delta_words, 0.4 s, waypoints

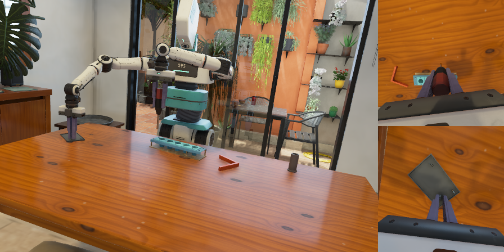R -600 477 1481, 0 100 0, 99 0 -16, 12. L -123 231 1334, 1 100 1, -94 1 33, 34. Base. Camera 500, 2 23 97, 100 -10 0

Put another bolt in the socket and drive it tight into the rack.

R left 3 down 10 away 1 cw 1 L up 2 away 1 tipaway 0 close 34
